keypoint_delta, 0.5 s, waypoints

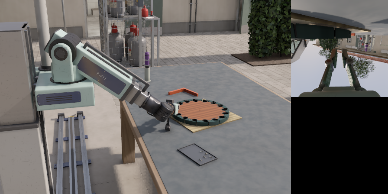R 151 655 1532, 33 27 90, -94 6 33, 13. Base. Camera 728, 0 37 93, 100 1 0

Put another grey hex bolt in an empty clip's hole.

R526431425486564476489590453 B500500500
